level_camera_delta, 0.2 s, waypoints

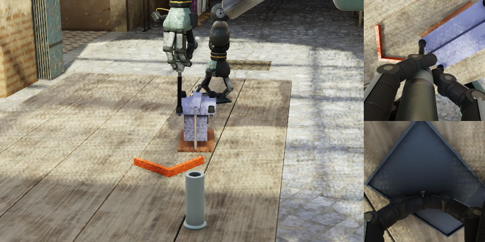R 125 563 2149, -4 100 2, -93 -4 36, 0, tips 0 -8 128, 23 90 139, 0 4 130, -23 97 134. L -4 312 1583, 0 100 -1, 66 1 75, 24, tips 0 16 144, 23 6 143, 0 -26 148, -23 6 143. Camera 568, 0 29 96, 100 1 0

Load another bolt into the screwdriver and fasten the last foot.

R500501500500500499500t500502499i500504496m500496497r500498502 L499497499499500500485t500481491i500499500m500524492r500501499
